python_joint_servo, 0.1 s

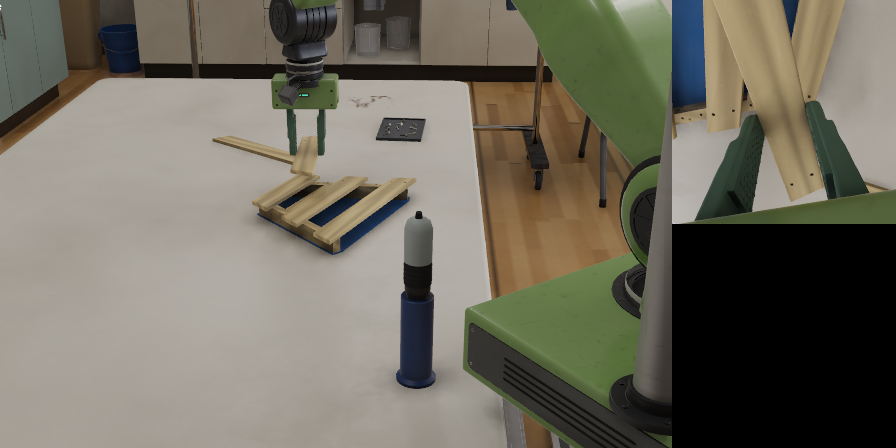R joints -2 45 104 0 31 38, 853 32 844, 0 0 -100, 59 81 0, 38. Torso joints 619. Base. Camera -514 810 1381, 78 -48 -39, -53 -85 -2
arm.servo_j([-0.039, 0.782, 1.821, 0.005, 0.542, 0.672])
arm.gripper.move(0.038)
torso.move(0.619)
base.move(0.000, 0.000, 0.000)

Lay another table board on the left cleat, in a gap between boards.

arm.servo_j([-0.055, 0.773, 1.858, 0.007, 0.514, 0.835])
arm.gripper.move(0.032)
